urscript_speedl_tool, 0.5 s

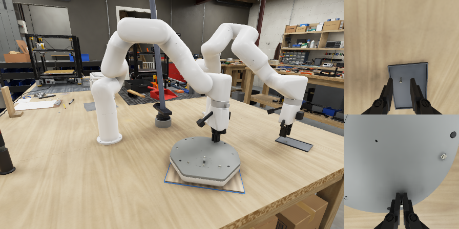R 209 383 767, 0 100 0, -43 -1 90, 6. L 590 397 866, 0 100 0, 80 0 60, 34. Camera 456, 1 34 94, 100 -2 0

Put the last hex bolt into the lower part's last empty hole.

speedl(in_tool([-0.001, 0.000, 0.005, 0.00, 0.00, 0.00]), a=5) # right
rq_move(245) # right
speedl(in_tool([0.002, -0.001, 0.013, 0.00, 0.00, 0.00]), a=5) # left
rq_move(229) # left
